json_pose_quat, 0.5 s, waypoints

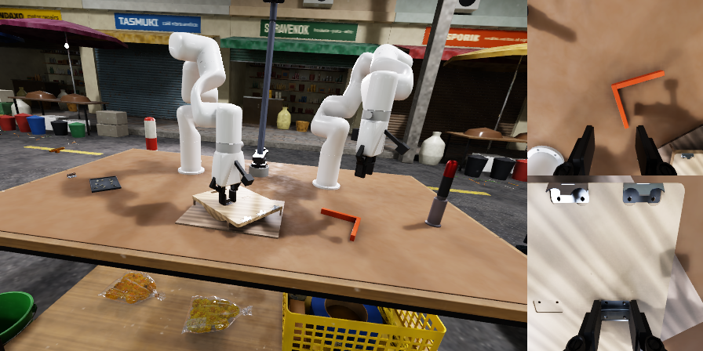R 458 -41 69, 0 0 -100, 79 -61 0, 31. L 401 382 190, 0 0 -100, 79 -61 0, 46. Camera 1171 141 391, -94 -9 -32, -12 99 7
{"right": {"position": [0.458, -0.041, 0.069], "rotation": [0.002, -0.898, -0.439, -0.001], "gripper": 0.031}, "left": {"position": [0.401, 0.382, 0.190], "rotation": [0.001, -0.898, -0.440, 0.000], "gripper": 0.046}}

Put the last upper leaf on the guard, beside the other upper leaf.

{"right": {"position": [0.458, -0.040, 0.069], "rotation": [0.003, -0.898, -0.439, -0.002], "gripper": 0.043}}
